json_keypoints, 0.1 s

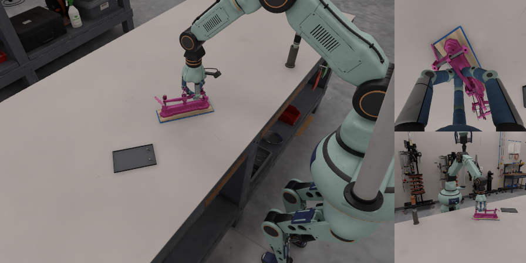R 555 51 71, 0 0 -100, 10 99 0, 1, tips 0 -10 143, 9 6 143, -5 -1 140. Base. Camera -14 779 836, 42 -55 -73, -80 -60 -1
{"arm": {"points": [555.8, 50.4, 191.2, 554.4, 40.4, 71.1, 556.5, 61.4, 71.2], "thumb": [0.0, -9.8, 142.9], "index": [9.1, 5.5, 143.0], "middle": [-5.2, -1.0, 140.1]}, "base": [0.0, 0.0, 0.000]}

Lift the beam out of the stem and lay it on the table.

{"arm": {"points": [555.2, 51.2, 195.2, 552.6, 30.8, 75.1, 557.0, 72.7, 75.2], "thumb": [0.0, 11.8, 128.0], "index": [-20.7, -11.4, 117.1], "middle": [19.3, -10.8, 119.4]}, "base": [-0.1, 0.0, 0.000]}
